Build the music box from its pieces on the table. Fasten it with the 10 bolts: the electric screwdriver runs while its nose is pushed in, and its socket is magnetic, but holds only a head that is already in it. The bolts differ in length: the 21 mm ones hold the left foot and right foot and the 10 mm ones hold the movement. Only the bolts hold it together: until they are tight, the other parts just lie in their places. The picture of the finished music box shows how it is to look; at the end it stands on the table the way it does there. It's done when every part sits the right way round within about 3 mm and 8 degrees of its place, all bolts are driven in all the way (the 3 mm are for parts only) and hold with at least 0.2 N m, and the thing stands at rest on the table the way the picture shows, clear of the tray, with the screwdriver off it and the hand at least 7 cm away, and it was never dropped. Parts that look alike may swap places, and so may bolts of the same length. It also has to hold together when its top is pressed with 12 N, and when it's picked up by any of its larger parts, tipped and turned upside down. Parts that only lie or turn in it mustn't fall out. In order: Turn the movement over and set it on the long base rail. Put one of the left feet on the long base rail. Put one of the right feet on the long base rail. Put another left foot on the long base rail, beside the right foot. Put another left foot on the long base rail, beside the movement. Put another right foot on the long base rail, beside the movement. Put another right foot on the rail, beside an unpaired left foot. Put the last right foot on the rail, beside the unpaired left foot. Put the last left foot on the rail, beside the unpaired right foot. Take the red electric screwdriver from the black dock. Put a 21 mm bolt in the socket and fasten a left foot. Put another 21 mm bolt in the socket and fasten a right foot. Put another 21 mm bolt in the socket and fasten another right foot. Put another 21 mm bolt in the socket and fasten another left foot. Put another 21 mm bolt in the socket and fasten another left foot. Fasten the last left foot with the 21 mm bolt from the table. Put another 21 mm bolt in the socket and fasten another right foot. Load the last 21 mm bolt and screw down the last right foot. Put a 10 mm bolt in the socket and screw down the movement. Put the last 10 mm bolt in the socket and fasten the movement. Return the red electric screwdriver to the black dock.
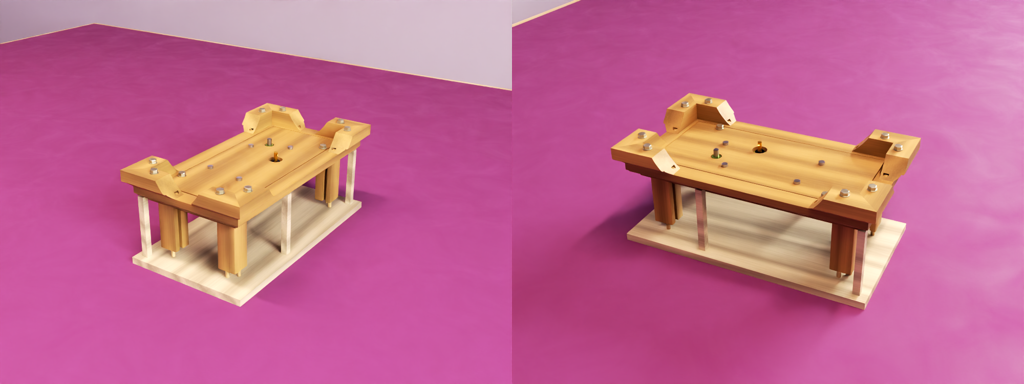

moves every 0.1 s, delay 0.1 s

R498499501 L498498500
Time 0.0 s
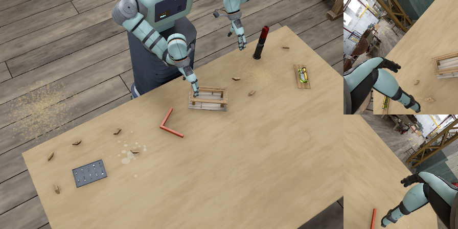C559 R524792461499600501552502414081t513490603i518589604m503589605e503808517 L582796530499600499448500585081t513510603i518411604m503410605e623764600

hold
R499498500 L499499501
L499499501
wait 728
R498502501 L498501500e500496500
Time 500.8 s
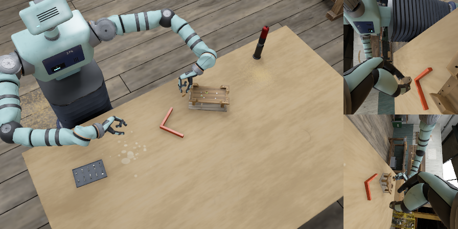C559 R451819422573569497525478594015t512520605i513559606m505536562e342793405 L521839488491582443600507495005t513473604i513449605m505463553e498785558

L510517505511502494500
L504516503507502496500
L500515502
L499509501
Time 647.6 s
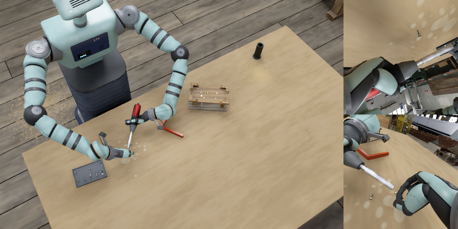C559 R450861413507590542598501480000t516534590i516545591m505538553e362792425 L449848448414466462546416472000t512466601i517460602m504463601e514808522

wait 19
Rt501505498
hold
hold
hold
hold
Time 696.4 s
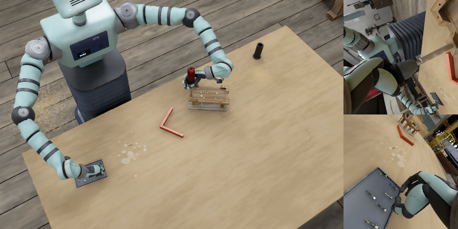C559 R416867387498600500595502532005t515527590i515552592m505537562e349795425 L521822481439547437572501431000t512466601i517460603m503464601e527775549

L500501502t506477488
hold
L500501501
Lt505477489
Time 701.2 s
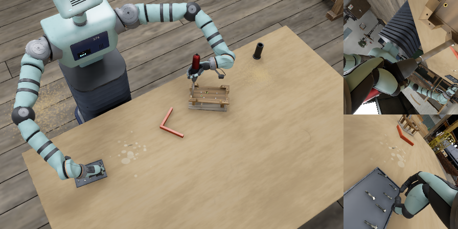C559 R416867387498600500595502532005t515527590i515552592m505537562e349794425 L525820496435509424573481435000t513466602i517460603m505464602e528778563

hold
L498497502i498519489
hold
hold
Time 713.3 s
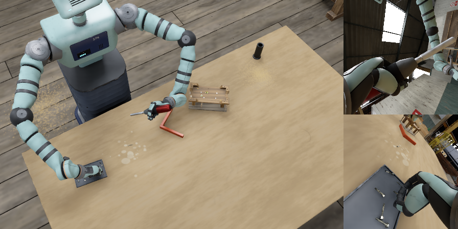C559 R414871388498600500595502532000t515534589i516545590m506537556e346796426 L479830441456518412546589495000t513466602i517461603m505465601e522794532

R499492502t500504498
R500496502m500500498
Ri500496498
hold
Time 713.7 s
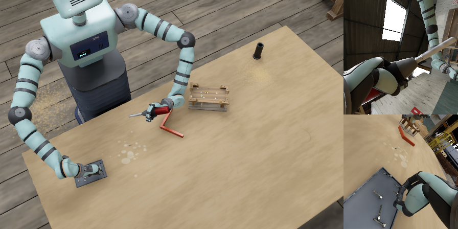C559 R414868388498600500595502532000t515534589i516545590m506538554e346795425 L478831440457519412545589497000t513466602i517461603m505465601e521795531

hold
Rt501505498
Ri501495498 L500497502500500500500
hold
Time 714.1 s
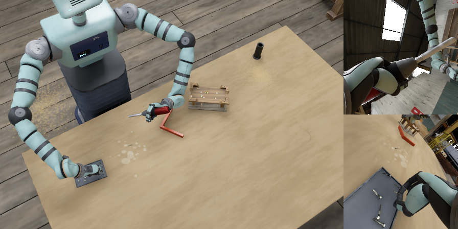C559 R414868388498600500595502532000t515534589i516545590m506538553e346795425 L478831440457519412545589497000t513466602i517461603m505465601e521795531

hold
hold
L499498501t500477489
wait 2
R500497505500498500500
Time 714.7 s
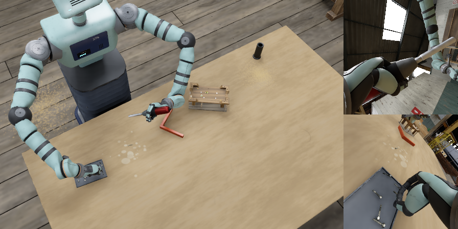C559 R414868388498600500595502532000t515534590i516545591m506538553e346795425 L478831440457519412545589497000t512466602i517461603m505465601e521795531

R503495512499496499500
R506493522499493499500
R509491533499490498500
R511490542498486497500i501495497
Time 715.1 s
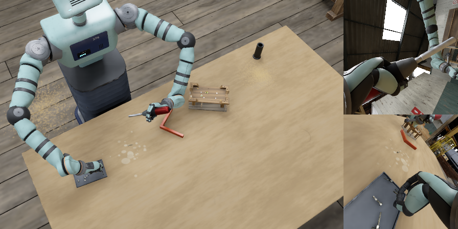C559 R415867393499600499592501538000t515534590i516545591m506538553e344793425 L478831440457519412545589497000t512466602i517461603m505465601e521795531

R511491545498484497500
R511492546498483497500
R510492544498483497500
R508492543499483497500
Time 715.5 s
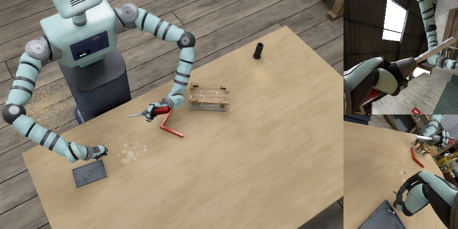C559 R421864411504600495581499558000t515534590i516544591m506538553e341790425 L478831440457519412545589497000t512466602i517461603m505465601e521795531

R508493542499483497500
R508493541498483497500
R508493539498483497500
R509493536498483497500
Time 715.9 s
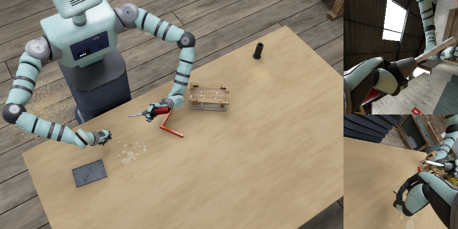C559 R425861429510599494564498577000t515534590i516544591m506538553e343788425 L478831440457519412545589497000t512466602i517461603m505465601e521795531

R510493535498483497500
R511492533498483497500
R513492531499483497500
R515491527498483497500
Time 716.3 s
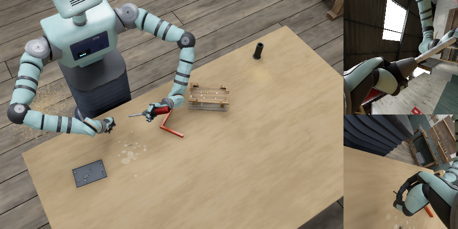C559 R430859444516598493542499591000t515534590i516544591m506538553e349787424 L478831440457519412545589497000t512466602i517461603m505465601e521795531

R517490523498483497500
R518489518498484497500
R518489511499488498500
R516489506499491498500
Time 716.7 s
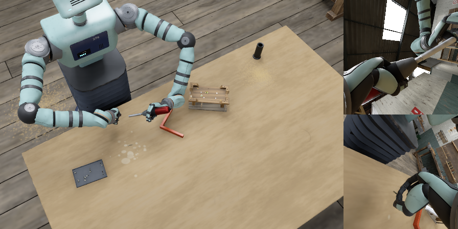C559 R439855454522597495517501599000t515534590i516544591m506538553e360787425 L478831440457519412545589497000t512466602i517461603m505465601e521795531

R513490502
R511490499
R510491499
R508493500
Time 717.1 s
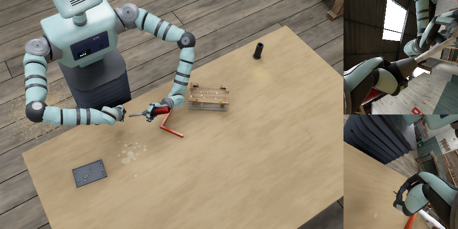C559 R445851455524597496509501600000t515534590i516544591m506538553e367786426 L478831440457519412545589497000t512466602i517461603m505465601e521795531

R504496500
hold
hold
hold
hold
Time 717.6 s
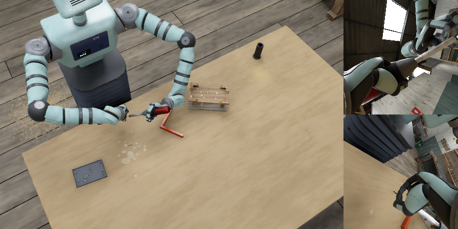C559 R448850455524597496509501600000t515534590i516544591m506538553e369785426 L478831440457519412545589497000t512466602i517461603m505465601e521795531

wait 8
Rt501504498
hold
hold
hold
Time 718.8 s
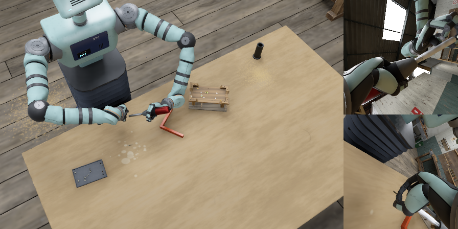C559 R448850455524597496509502600000t515534590i516544591m506538553e369785426 L478831440457519412545589497000t512466602i517461603m505465601e521795531

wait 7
Ri501495496
hold
hold
hold
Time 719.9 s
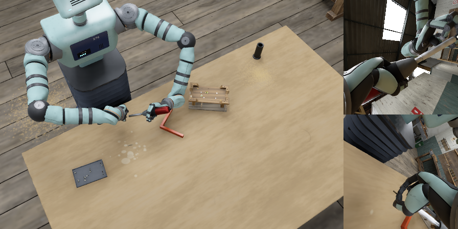C559 R448850455524597496509502600000t515533590i517544590m506538553e369785426 L478831440457519412545589497000t512466602i517461603m505465601e521795531

Rt500505498i500496497
hold
Ri500496498
Rt500505497i500497499
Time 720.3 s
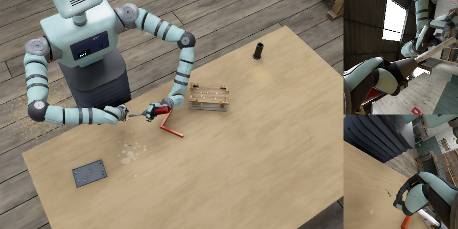C559 R448850455524597496509502600000t515535590i516543590m506538553e369785426 L478831440457519412545589497000t512466602i517461603m505465601e521795531

hold
hold
Ri501496499
R499499501498501500500 L499498501503499499500
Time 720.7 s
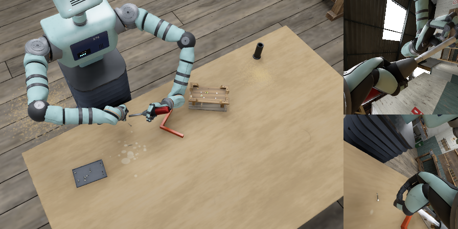C559 R448850455524597496509502600000t515535589i516543590m506538553e369785426 L478831440457519412545589497000t512466602i517461603m505465601e521795531

R499498501500500500500 L499497501500500500500
Rt500505497i500496498
Ri500496498
L499498501501500499500
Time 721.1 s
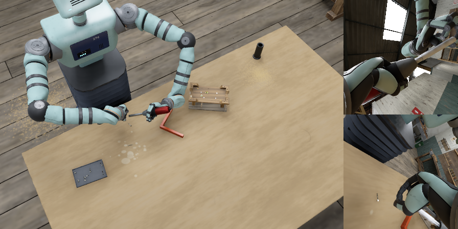C559 R448850455524597496509501600000t515535590i516543590m506538553e369785426 L478831441456518412544590496000t512466602i517461603m505465601e521795531

hold
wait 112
Rt501504498i501498499m500500501
Rt500499499i499503500m500500503
Rt500493501i499508501m500499508
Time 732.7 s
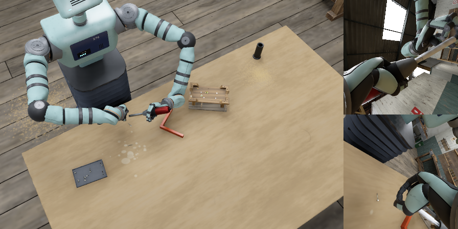C559 R448850455524597496509501600000t515535590i517543590m506538553e369785426 L478831441457519412545589497000t512466602i517461603m505465601e521795531

Rt500492501i499509501m500500506
Ri499506501
Rm500500503
hold
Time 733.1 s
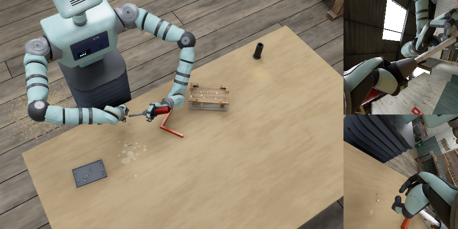C559 R448850455524597496509501600005t515527591i515552592m506537560e369785426 L478831441457519412545589497000t512466602i517461603m505465601e521795531

hold
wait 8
R494501501 L503496499
R487504502500501500500 L509494496
R488506503501506502500 L517491493
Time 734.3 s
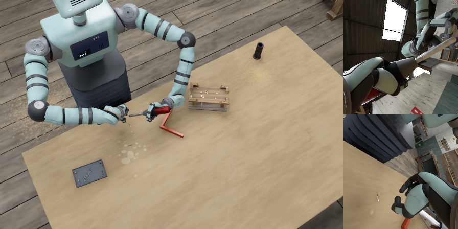C559 R447850455524597496509502600005t515527591i515552592m506537562e368785426 L479830440457519412545589497000t512466602i517461603m505465601e521795531

R494508503502512504500 L526488490
R500508501502516505500 L530487488
R504508501502517505500 L530487488
R507509501503517506500 L524488490
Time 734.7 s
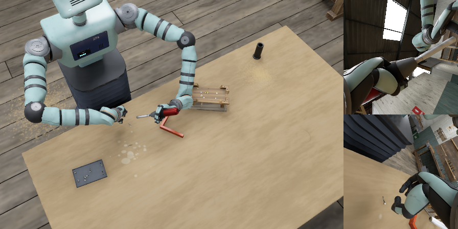C559 R444854455518598495525500597005t515527591i515552592m506537562e365787425 L489827436456519412545589497000t512466602i517461603m505465601e521793529

R510510501503517506500 L516490493
R510510500502517505500 L509493496
R509510500502517505500
R509511501502517505500 L499497501
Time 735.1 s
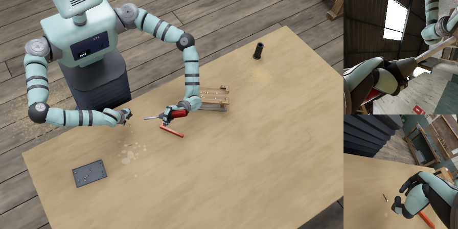C559 R448859455508600496549500587005t515527591i515552592m506537562e368789426 L498823432456519412545589497000t512466602i517461603m505465601e520793527

R509511501502517505500
R506512500501513504500 Li498517490
R502513500501508502500
R499509500500504500500
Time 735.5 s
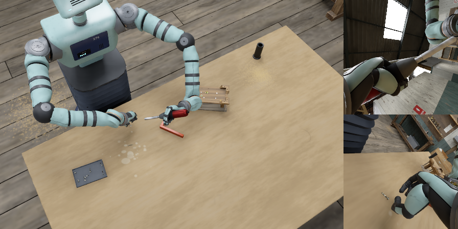C559 R452865455499600498569502573005t515527591i515552592m506537562e372791427 L498823432457519412545589497000t512466602i517461603m505465601e520793527

R499503500
R499499501
hold
R499498501500500500500
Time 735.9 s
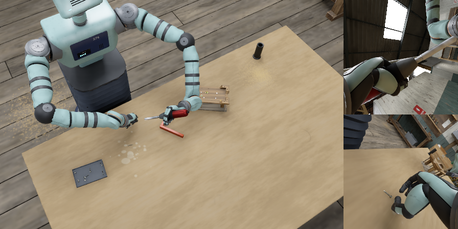C559 R452868455499600499571502570005t515527591i515552592m506537562e373792428 L498823432457519412545589497000t512466602i518461603m505465601e520793527

hold
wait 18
R497500501500501500500
R494505502500506500500
R492509504500509500500
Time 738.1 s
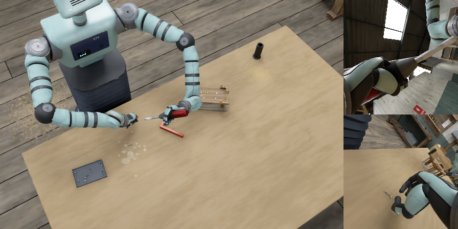C559 R452868455499600499572502570005t515527591i515552592m506537562e372792428 L498823432457519412545589497000t512466602i518461603m505465601e520793527

R492510504500508500500
R495508503500506499500
R497508502
R498507502500501500500
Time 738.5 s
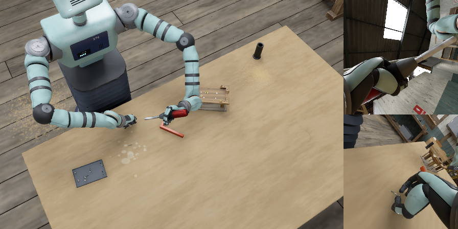C559 R450873456499600499579501561005t515527591i515552592m506537562e371793427 L498823432457519412545589497000t512466602i518461603m505465601e520793527

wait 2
Rt500502500i500499500
hold
R498500501t500505498i500497499m500500499
Rt500506497i501495498m500500497
